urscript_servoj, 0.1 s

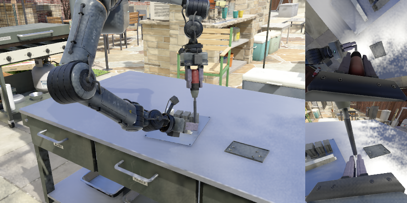R joints -16 53 -53 109 24 2 -164, 340 -172 106, 76 52 -38, 62 -76 21, 10. L joints 82 2 -96 101 -71 -12 111, 347 -123 261, 1 -25 -97, 97 25 -5, 34. Torso joints 534. Base. Camera 212 -1180 601, -2 93 -36, 100 1 -3
servoj([-0.2786, 0.9271, -0.9171, 1.9055, 0.4146, 0.0264, -2.8691]) # right
rq_move(228) # right
servoj([1.4248, 0.0420, -1.6712, 1.7640, -1.2401, -0.2075, 1.9317]) # left
rq_move(163) # left
set_torso([0.534])
set_base([0.000, 0.000, 0.0000])

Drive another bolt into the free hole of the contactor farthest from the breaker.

servoj([-0.2844, 0.9350, -0.9160, 1.9147, 0.4187, 0.0254, -2.8689]) # right
servoj([1.4579, 0.0511, -1.6609, 1.7912, -1.2547, -0.1809, 1.9483]) # left
rq_move(228) # left
set_torso([0.532])
set_base([0.000, 0.000, -0.0002])
